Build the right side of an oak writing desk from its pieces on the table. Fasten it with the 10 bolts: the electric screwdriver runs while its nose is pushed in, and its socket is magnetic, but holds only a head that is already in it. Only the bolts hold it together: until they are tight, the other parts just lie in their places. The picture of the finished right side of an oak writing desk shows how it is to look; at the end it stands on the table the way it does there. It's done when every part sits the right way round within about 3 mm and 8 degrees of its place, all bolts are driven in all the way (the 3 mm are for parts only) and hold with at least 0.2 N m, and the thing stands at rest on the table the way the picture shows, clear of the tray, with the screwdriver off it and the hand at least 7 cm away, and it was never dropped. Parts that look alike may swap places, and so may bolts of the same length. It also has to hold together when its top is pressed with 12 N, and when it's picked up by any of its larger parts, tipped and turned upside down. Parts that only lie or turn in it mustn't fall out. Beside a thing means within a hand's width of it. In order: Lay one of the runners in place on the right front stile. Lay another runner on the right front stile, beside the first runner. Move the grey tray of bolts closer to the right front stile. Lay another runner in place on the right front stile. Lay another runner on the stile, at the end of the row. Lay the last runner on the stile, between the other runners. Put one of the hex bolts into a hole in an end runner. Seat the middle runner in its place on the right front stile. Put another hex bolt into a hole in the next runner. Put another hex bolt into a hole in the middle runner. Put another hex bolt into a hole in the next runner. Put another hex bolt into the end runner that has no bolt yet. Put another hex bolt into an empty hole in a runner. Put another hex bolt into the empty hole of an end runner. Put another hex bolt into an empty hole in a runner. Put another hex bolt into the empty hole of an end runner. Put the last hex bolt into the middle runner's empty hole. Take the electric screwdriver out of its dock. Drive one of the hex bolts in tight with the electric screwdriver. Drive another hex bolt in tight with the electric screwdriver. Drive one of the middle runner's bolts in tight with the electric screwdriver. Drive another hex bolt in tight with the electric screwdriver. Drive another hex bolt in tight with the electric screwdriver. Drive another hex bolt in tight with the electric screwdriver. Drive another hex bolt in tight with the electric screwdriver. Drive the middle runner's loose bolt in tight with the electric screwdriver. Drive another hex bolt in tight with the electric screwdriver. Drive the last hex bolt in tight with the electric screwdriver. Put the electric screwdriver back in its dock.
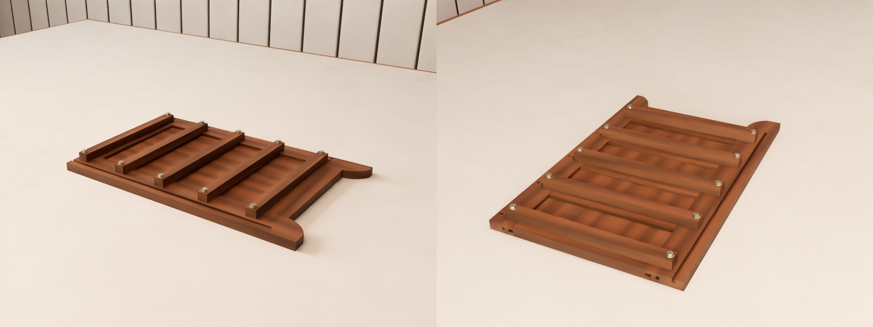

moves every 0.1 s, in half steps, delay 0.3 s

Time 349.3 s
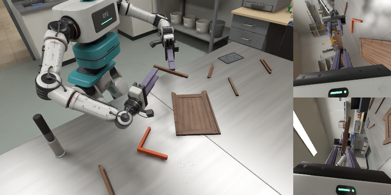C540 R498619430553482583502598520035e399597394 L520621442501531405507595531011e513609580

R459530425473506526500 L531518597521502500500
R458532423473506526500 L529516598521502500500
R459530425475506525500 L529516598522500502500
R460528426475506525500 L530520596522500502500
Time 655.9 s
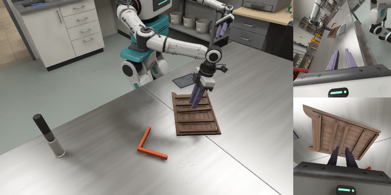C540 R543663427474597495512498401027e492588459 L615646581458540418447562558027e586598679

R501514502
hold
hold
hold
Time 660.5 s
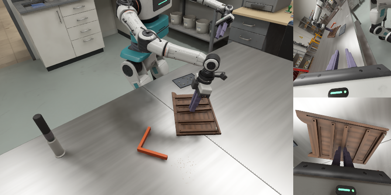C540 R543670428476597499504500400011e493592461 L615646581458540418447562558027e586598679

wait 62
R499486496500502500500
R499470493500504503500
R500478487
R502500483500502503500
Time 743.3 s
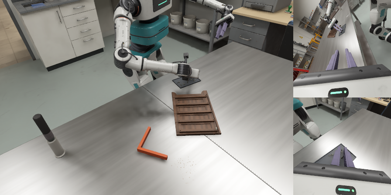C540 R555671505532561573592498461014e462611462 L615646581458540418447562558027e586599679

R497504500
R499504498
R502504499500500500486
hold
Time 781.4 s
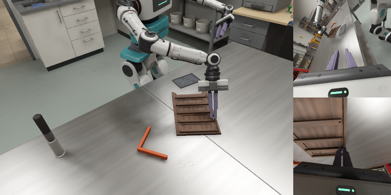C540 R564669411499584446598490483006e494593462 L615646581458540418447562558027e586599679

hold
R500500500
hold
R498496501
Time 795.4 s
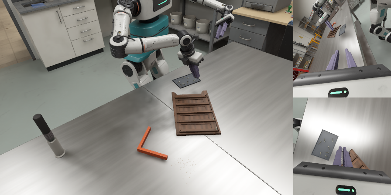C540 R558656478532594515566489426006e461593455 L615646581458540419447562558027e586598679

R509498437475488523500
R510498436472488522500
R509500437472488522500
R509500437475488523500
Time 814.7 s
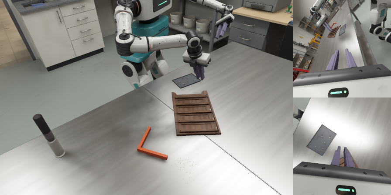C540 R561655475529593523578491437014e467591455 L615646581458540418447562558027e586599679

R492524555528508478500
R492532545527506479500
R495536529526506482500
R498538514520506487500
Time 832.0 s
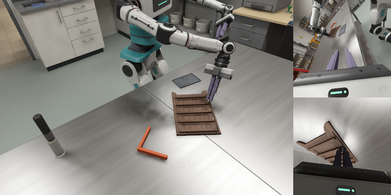C540 R567667441470586459580500440006e515591475 L615646581458540418447562558027e586599679

hold
R498500501
R497502500
hold
R499502498
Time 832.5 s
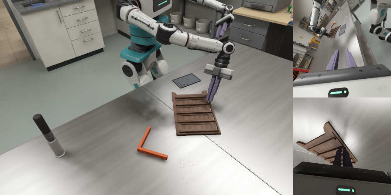C540 R567668441470586459580500440006e515591475 L615646581458540418447562558027e586599679

R502504499
hold
hold
hold
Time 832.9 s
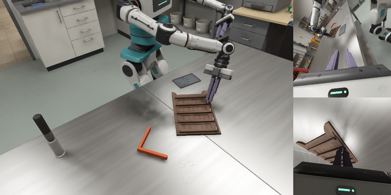C540 R566668441470586459580500440006e515591475 L615646581458540418447562558027e586599679

hold
R500502500
hold
hold
Re503488500
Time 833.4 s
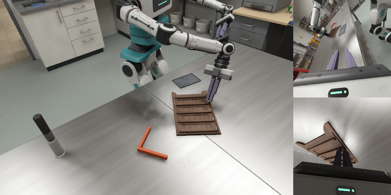C540 R567669441470586459580500440006e515591475 L615646581458540418447562558027e586599679

hold
hold
hold
hold
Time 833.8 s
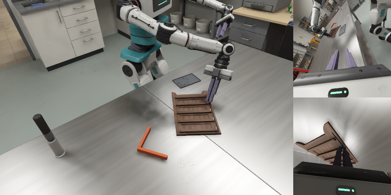C540 R567669441470586459580499440006e516590475 L615646581458540418447562558027e586598679

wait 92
R500504500
R500506500500500500514
R500506500500500500508
hold
hold
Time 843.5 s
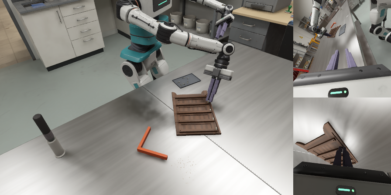C540 R567669441470586459580500440006e516590475 L615646581458540418447562558027e586599679

hold
hold
R500496500
R499476506503498498500
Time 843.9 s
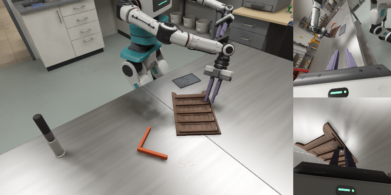C540 R567670441470586459580500440020e516591475 L615646581458540418447562558027e586599679

R499454511509498495500
R494454528518498491500
R490464549529496485500
R485474558532494482500
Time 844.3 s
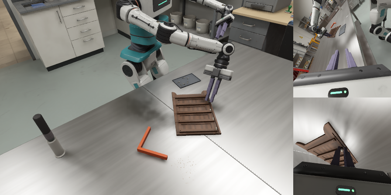C540 R567666442471587460580500441014e513587472 L615646581458540418447562558027e586599679

R486480560532494482500
R487486561534494481500
R486490562535494483500
R484492564535494483500
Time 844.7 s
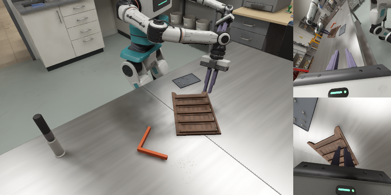C540 R564658452483596478583502444014e500583462 L615646581458540418447562558027e586599679

R482496565535494483500
R482498565533494484500
R486498562532494482500
R486498562534494481500
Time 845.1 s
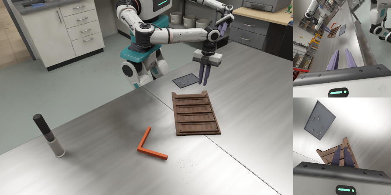C540 R561656465498600502586503449014e486585457 L615646581458540418447562558027e586599679

R482500560535494483500
R482502560535494483500
R484504561534494481500
R484508561532494482500
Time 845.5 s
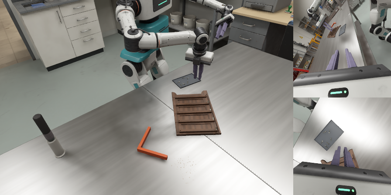C540 R557655477509597523588503453014e477588455 L615646581458540418447562558027e586599679

R484512561532494482500
R486518557534494481500
R487526548532494482500
R490534536529494485500
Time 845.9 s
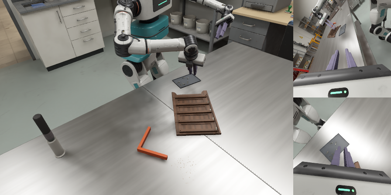C540 R553657492521584550591502459014e463594455 L615646581458540418447562558027e586599679

R492538522524496486500
R496536511517496489500
R498534504511498494500
R500526503
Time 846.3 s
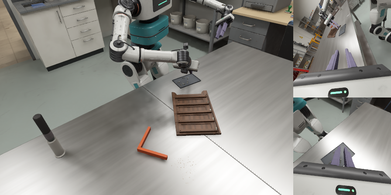C540 R550663501528567569593499463014e458602458 L615646581458540418447562558027e586599679

R498518501
R500510500
hold
hold
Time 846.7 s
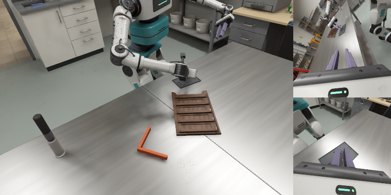C540 R550670502530561573593498464014e459605459 L615646581458540418447562558027e586599679

hold
hold
R500500500
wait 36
R500500500500500500496
hold
R500502497
R502504496500500500506
R505502496
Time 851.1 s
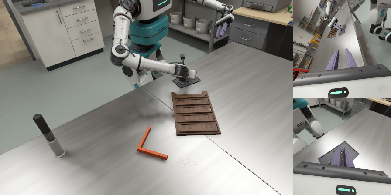C540 R550671502530561573593498464014e459606459 L615646581458540418447562558027e586599679

R503502498
R500504497
hold
R500504500
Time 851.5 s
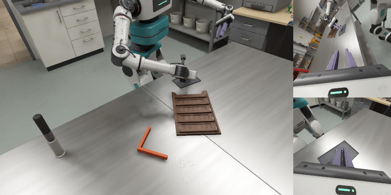C540 R550671501530561573593498464010e460606459 L615646581458540418447562558027e586599679

R500502500500500500490
hold
R500500500
hold
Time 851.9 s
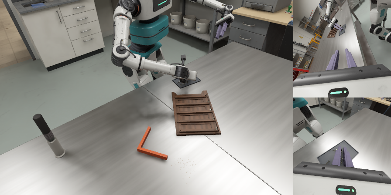C540 R550672501530561573593498464010e460606460 L615646581458540418447562558027e586599679

hold
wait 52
R500490500498500501500
R500468500494500502500
R500454497487500506500
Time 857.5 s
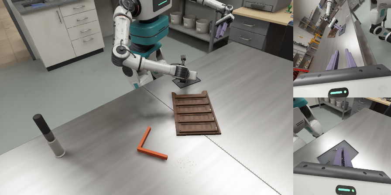C540 R550672501530561573593498464006e460606460 L615646581458540418447562558027e586599679

R503450490476502511500
R505454481470502514500
R509462470468500515500
R512474460468502515500e534464488
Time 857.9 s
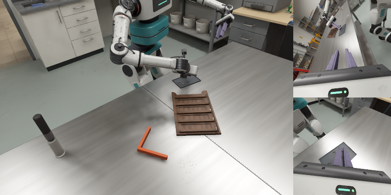C540 R550663500528570566593498463006e459600457 L615646581458540418447562558027e586599679

R514482456468502515500
R514486453468502515500
R515488455466502514500
R518492455466502514500
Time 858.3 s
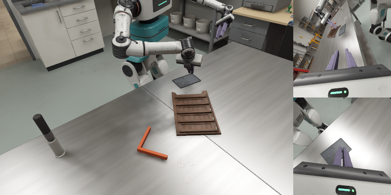C540 R553657492520587546593499462006e466592455 L615646581458540419447562558027e586599679

R517496454467502513500
R516498452467504513500
R516498452466504514500
R516500452467502516500
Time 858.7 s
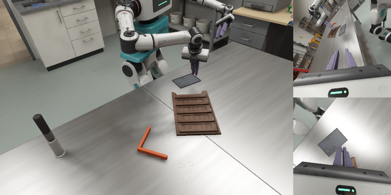C540 R557655482510597523592500461006e477588455 L615646581458540418447562558027e586599679

R514502453468502515500
R514502453467502513500
R516504452467502513500
R514508453466502514500
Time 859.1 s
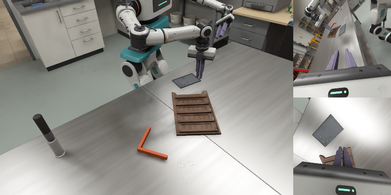C540 R560655472499600498591500459006e488585457 L615646581458540419447562558027e586599679

R515512455466502514500
R515516458467502513500
R513524462469502512500
R509530470473502511500
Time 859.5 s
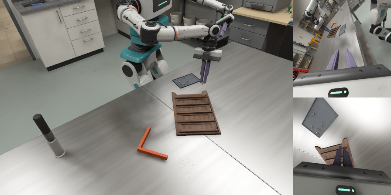C540 R564656462487595473590500457006e500583462 L615646581458540419447562558027e586599679

R505532483481500508500
R503528495490500503500
R502522499
R501514502
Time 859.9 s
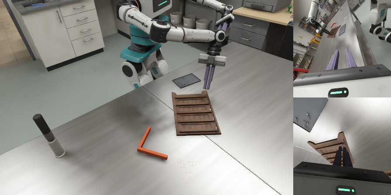C540 R566662456479587455590499456006e509586469 L615646581458540419447562558027e586599679

hold
hold
hold
hold
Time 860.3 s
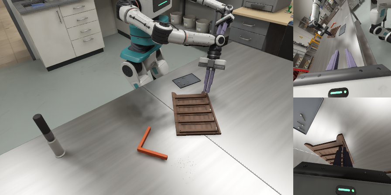C540 R566666456479586453590498456006e510588470 L615646581458540419447562558027e586599679

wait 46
R500506500
R502512499
R502512499
R500506500
R500502500
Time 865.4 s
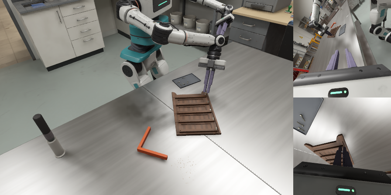C540 R566667456479586454590498456006e510588470 L615646581458540418447562558027e586599679

hold
hold
R501502502
R500502503
R498502501
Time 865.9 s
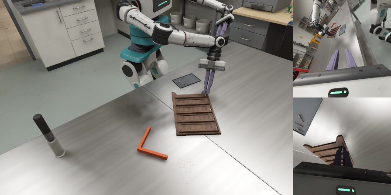C540 R566668456479586454590498456006e511589470 L615646581458540418447562558027e586599679

hold
R498502497
R500502497
hold
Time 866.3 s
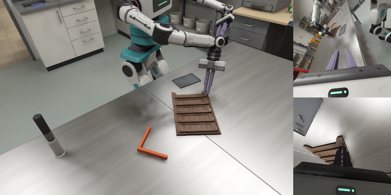C540 R566668456479586454590498456006e511589471 L615646581458540418447562558027e586599679

R501502502
hold
hold
hold
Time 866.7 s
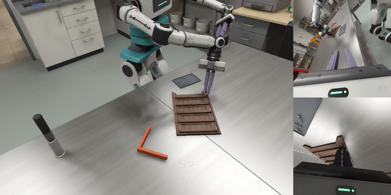C540 R566668456479586454590498456006e511589471 L615646581458540418447562558027e586599679

hold
hold
Re504490502
hold
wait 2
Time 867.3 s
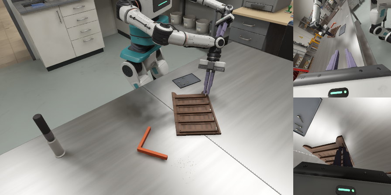C540 R566669456479586454590498456006e511589471 L615646581458540418447562558027e586599679

R500500500
hold
hold
hold
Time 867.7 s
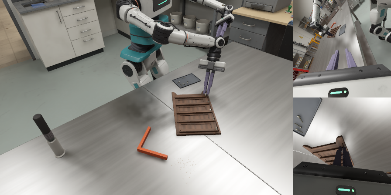C540 R566669456479586454590498456006e511588471 L615646581458540418447562558027e586598679

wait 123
R500504500
R500506500500500500515
R500506500500500500508
hold
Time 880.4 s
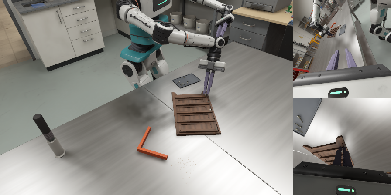C540 R566669456479586454590498456006e511588471 L615646581458540418447562558027e586598679

hold
hold
hold
R498496501
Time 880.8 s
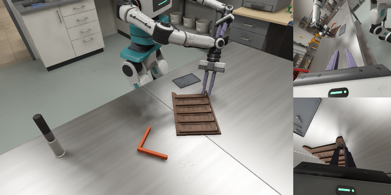C540 R566670456479586454590498456020e511589471 L615646581458540418447562558027e586598679

R498476501502498499500
R498452504504494499500
R490440513512486499500
R483442526520476497500
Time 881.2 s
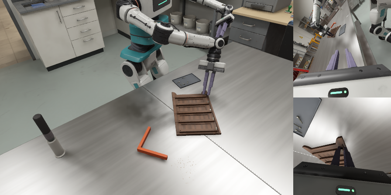C540 R566669456479586454590498456014e510588470 L615646581458540418447562558027e586598679

R474454535522472495500
R469466542522472498500
R466480544523472500500
R468488546524474501500
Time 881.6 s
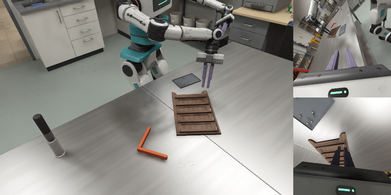C540 R563656460487591461595500469014e500580462 L615646581458540418447562558027e586598679

R469494542524474504500
R473498540523474507500
R473500540525474509500
R474502538526476507500
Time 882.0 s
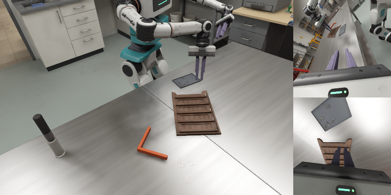C540 R556652469495597475599503490014e490578458 L615646581458540418447562558027e586598679

R474504535527478509500
R475504530527478509500
R477506529527478509500
R477508529529480510500
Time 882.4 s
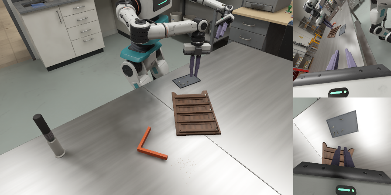C540 R551652477493599490599508508014e486579456 L615646581458540418447562558027e586598679

R481512525529480510500
R483514521529482510500
R483518521529484510500
R485520517529484510500
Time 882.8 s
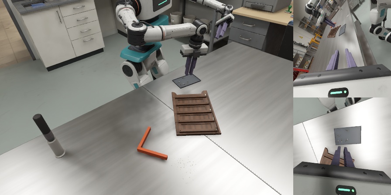C540 R545653483485598512595511529014e483582456 L615646581458540418447562558027e586598679

R490522513531484511500
R493524511531486511500
R493526508530486509500
R495528504532488508500
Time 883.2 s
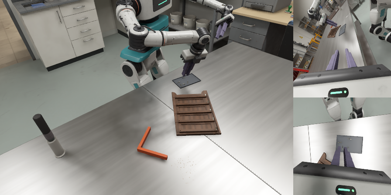C540 R542657487475592531589510544014e486587457 L615646581458540418447562558027e586598679

R499530498532490508500
R500530497532490508500
R500528500525492506500
R499526498512496503500
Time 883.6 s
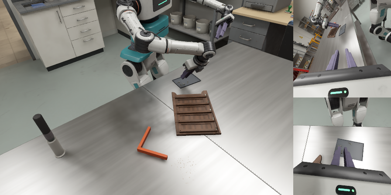C540 R541663488466581548585505553014e490593460 L615646581459540418447562558027e586598679

R498522497504498502500
R500518497
R500510500
hold
